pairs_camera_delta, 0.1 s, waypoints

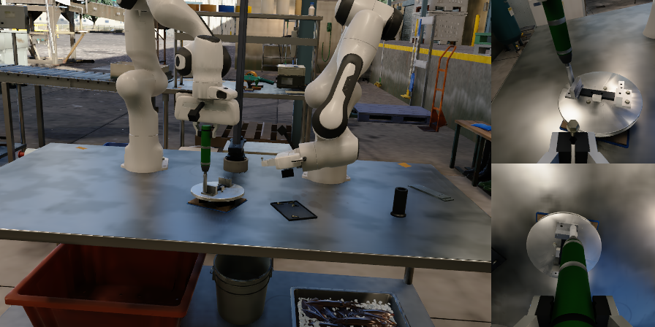R -120 -94 1476, -5 97 26, -95 -13 30, 30. L 62 -1 1501, -98 15 11, 10 -8 99, 3. Camera 1309, 4 -96 -27

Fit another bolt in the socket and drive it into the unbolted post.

R: position x=+0 y=+3 z=+0 rotation rx=+0.1 ry=+0.2 rz=+0.1 grip=-30 | L: position x=-7 y=-3 z=+2 rotation rx=+6.1 ry=-1.3 rz=+2.8 grip=-2
